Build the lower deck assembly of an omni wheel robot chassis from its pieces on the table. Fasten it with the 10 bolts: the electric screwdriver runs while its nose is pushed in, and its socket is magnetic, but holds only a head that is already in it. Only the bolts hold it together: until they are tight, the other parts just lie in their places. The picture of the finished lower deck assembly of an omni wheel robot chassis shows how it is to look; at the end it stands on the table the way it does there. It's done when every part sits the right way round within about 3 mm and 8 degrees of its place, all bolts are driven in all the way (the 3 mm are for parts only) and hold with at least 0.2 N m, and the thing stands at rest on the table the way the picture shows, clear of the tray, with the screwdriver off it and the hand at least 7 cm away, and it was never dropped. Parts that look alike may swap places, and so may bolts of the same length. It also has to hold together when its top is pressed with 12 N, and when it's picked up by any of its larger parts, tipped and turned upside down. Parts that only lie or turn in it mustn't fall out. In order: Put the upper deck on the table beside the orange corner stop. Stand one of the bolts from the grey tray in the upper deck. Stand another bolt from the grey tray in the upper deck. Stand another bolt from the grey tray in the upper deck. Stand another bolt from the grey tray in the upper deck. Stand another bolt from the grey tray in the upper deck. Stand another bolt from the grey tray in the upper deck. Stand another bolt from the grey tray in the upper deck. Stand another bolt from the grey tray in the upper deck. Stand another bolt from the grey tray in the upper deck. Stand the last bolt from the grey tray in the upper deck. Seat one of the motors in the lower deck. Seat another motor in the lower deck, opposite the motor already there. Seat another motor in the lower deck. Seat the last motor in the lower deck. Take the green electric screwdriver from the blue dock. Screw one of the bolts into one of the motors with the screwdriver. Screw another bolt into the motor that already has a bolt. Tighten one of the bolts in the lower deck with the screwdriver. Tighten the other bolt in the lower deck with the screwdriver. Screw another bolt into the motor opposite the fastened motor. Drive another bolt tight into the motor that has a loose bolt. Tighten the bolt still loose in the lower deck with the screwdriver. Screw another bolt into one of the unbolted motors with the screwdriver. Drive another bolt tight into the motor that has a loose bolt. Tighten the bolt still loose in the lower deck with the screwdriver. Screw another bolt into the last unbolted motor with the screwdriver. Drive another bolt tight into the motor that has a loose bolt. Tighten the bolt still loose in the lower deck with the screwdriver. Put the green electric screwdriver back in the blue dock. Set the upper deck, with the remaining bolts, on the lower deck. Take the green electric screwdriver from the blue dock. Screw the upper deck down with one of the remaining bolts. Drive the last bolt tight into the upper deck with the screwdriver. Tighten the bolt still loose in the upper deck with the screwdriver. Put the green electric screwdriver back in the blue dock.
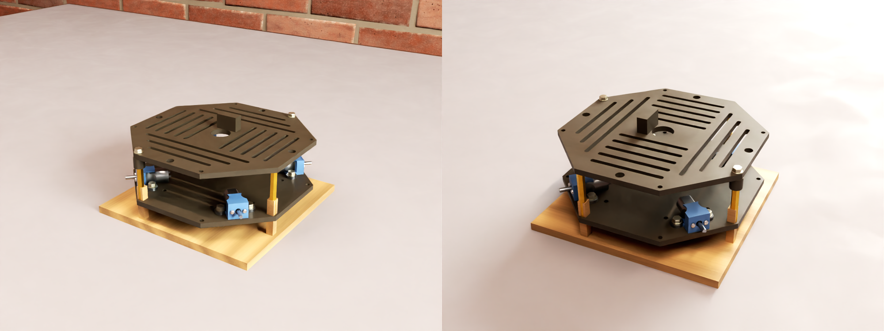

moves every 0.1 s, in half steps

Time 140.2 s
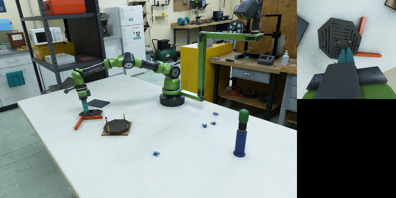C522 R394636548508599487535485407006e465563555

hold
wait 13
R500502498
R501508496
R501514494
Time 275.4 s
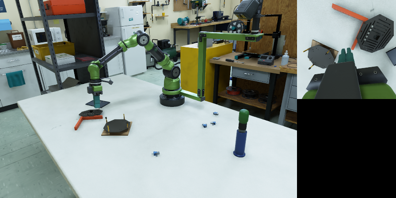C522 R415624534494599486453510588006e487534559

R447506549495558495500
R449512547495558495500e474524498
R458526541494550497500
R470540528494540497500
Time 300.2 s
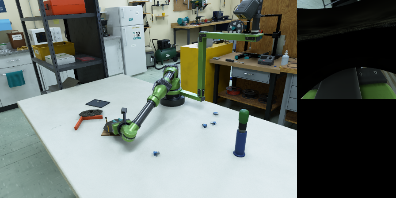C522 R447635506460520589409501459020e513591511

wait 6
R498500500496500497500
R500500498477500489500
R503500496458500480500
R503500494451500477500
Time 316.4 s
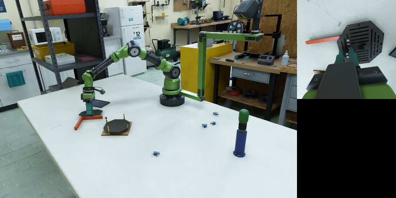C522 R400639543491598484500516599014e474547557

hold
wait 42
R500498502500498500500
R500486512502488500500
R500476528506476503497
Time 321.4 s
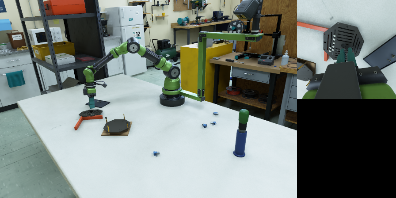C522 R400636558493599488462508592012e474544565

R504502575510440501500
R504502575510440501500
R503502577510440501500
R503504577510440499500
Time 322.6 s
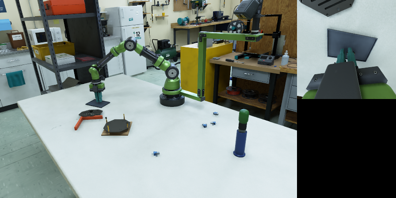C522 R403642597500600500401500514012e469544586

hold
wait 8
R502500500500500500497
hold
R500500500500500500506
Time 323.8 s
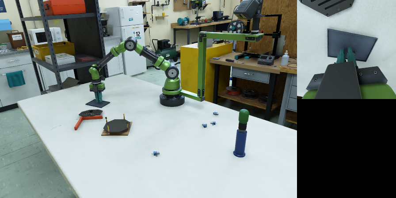C522 R403642597500600500401500515012e469544586

hold
hold
hold
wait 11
R500502500
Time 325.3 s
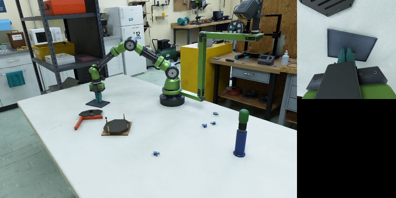C522 R403642597500600500401500515008e469544586

R500508500
R502516500502500498500
R502518500
R500510500502500500500
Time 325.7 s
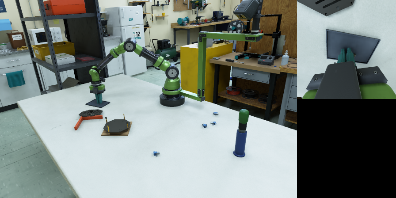C522 R403645597500600501401500515008e468546586

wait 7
R500500500500500500497
hold
hold
hold
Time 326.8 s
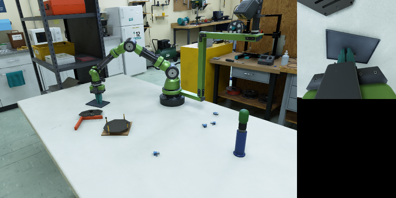C522 R403645597500600501401500515003e468546586

hold
R500500500500500500497
hold
hold
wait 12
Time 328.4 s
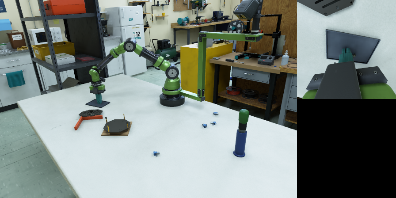C522 R403645597500600501401500515002e468546586

R500496500
R500476498
R501452492500498500500
R503432478500494500500
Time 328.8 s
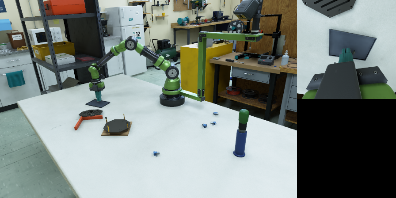C522 R403638596500600501401500514002e470543585

R506424460500488500500
R509442435500484498500
R512466415500484498500
R516484401500486500500
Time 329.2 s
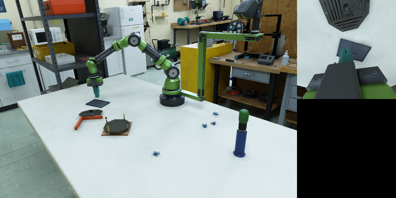C522 R405627581500600501400500503002e475537580

R518494398500486500500
R522500398498484500500
R528502399498484500500
R534500400498486500500
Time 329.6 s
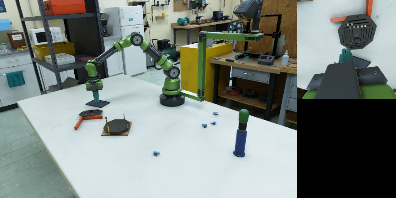C522 R410627559500600501400500491002e479536572

R538498400500486500500
R540500403500484500500
R544502405498484500500
R549502408498484500500
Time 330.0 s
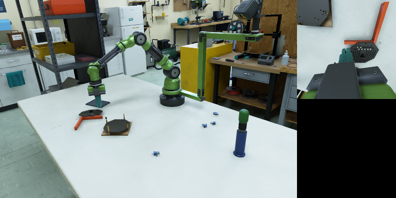C522 R419627538500600500402500480002e483535565

R553500411500486500500
R559500411500486498500
R563498414498484498500
R566498418498484500500
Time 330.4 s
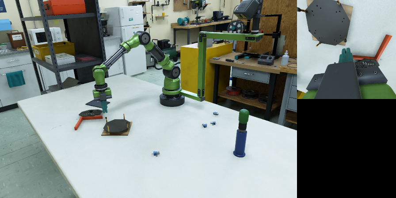C522 R430627521501600500404501470002e488534558

R570500421500484500500
R571504425500486500500
R568510431500486500500
R554526445498490500500e519508468
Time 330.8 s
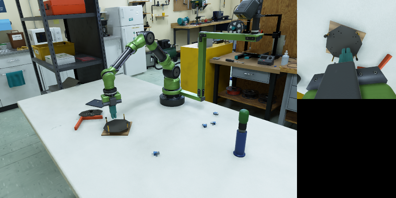C522 R445628504500600500408500460002e493533552

R540542463
R521546481500498500500
R509542493
R502526500
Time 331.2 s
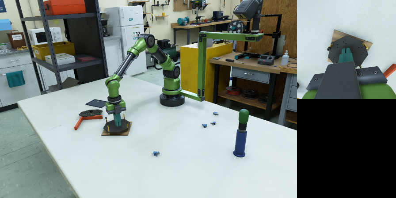C522 R450637499500600500409500458002e494536547

hold
hold
hold
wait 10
R500506500
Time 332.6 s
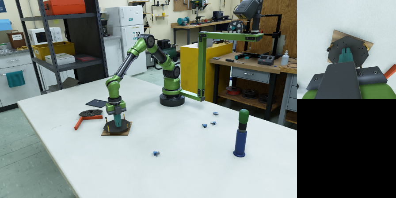C522 R450638499500600500409500458002e493537547

R500512500
R500514502
hold
R500504500
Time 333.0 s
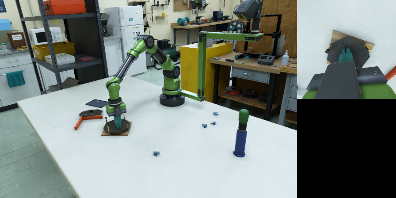C522 R450640499500600500409500458002e493537546

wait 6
R500500500500500500526
hold
hold
hold
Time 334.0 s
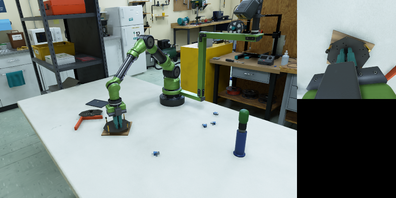C522 R450640499500600500409500458019e493537546

hold
hold
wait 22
R500500502
R492500517
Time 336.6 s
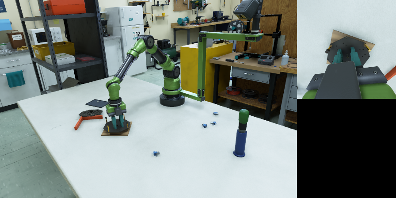C522 R450640500500600500409500458028e493537546

R483500538500502500500
R482500542500504500500
R489500523
hold
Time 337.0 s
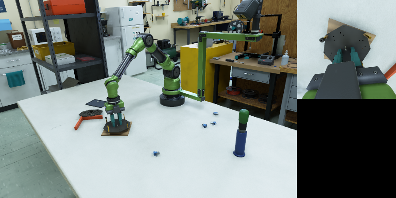C522 R447640506500600500409500459028e492536550

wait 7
R500500500500500500493
hold
hold
hold
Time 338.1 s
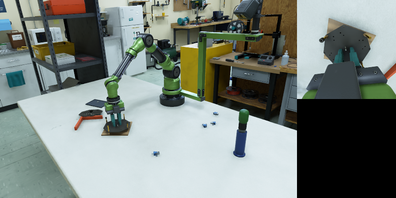C522 R447640506500600500409500459021e492536549

R500500500500500500493
hold
R500500500500500500495
hold
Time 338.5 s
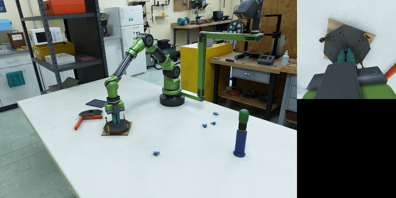C522 R447640506500600500409500459008e492536549

R500500500500500500497
hold
hold
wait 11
R500496500511500506500
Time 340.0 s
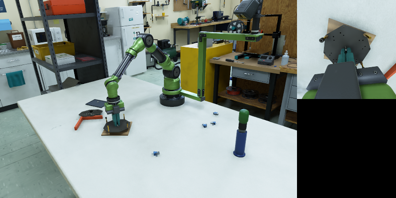C522 R447640506500600500409500459006e492536549

R500490502530500514500
R500486500544500520500
R498484498549500523500
R500486500549500525500
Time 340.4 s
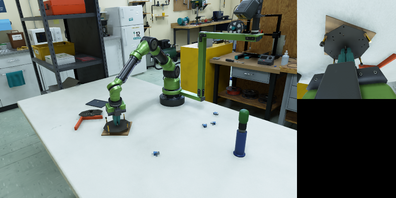C522 R447638506488595528409500459006e498541538

R500486500551498525500
R500486500551498523500
R502486500551500523500
R500488502551500525500
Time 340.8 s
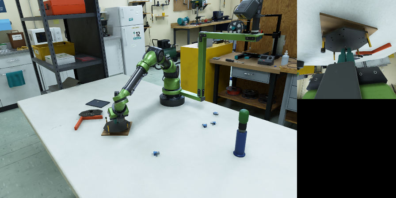C522 R447634506472575561409500459006e505553524

R500488500551500525500
R500488500551500523500
R500488502551500523500
R500496502548500521500
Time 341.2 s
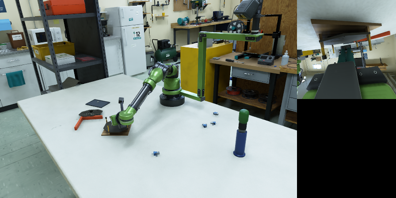C522 R447632506462541583409499458006e511573514

R500508500540500518500
R500512500527500512500
hold
hold
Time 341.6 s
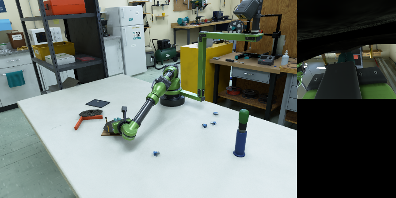C522 R447633506459520589409500458006e512588512

hold
hold
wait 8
R500502500
R500506500
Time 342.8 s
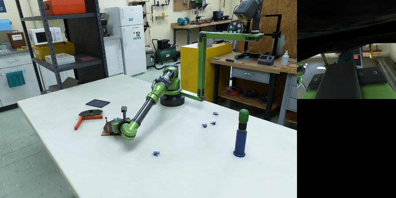C522 R447633506459520589409500458006e512588512

R498512500
R498510500502500500500
hold
hold
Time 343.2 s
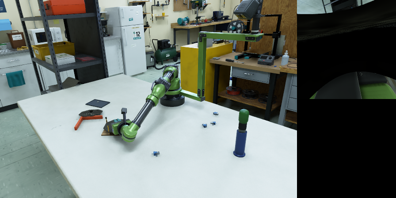C522 R447635506459519589409500458006e511590512

R500500500
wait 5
R500500500500500500514
hold
hold
hold
hold
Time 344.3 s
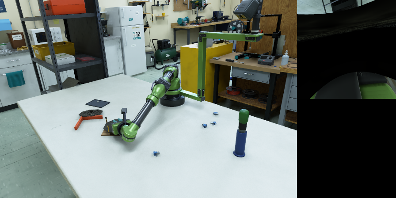C522 R447635506459519589409500458021e511590512

hold
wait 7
R500500500494500497500
R502500498476500486500
R503498496458500480500
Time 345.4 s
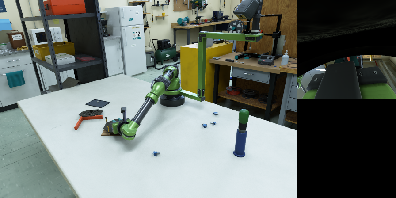C522 R447635506460523588409501458020e511584512

R503498494449500477500
R503500494447500474500
R503502494447500474500
R503500494449500477500
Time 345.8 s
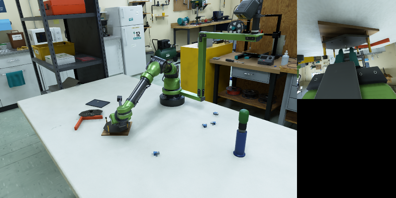C522 R448635505467560572409501458020e507561520

R503500494449500477500
R501500496447500474500
R501500496447500474500
R501498496449500475500
